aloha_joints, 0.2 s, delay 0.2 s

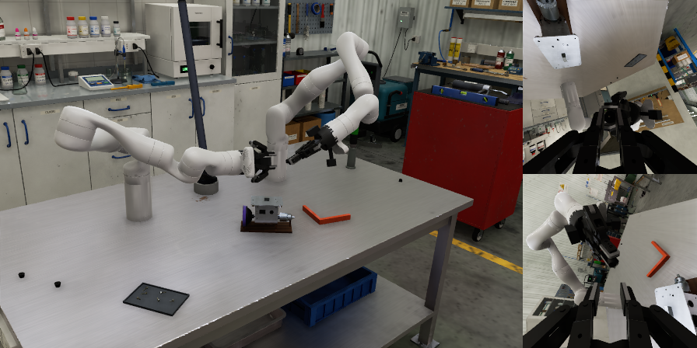R joints -46 70 -74 113 -30 32 43, 445 -53 274, -6 98 -17, 30 -15 -94, 30. L joints -21 44 -42 93 -40 60 137, 480 29 276, -22 -85 -47, 85 -40 33, 16. Camera 1560 -1043 804, -71 61 -36, 64 77 4
[-0.366, 0.766, -0.739, 1.628, -0.696, 1.051, 2.385, 0.18, -0.795, 1.218, -1.296, 1.976, -0.523, 0.562, 0.743, 0.35]

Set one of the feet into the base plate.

[-0.351, 0.765, -0.757, 1.654, -0.720, 1.006, 2.396, 0.00, -0.792, 1.224, -1.296, 1.971, -0.522, 0.565, 0.745, 0.35]
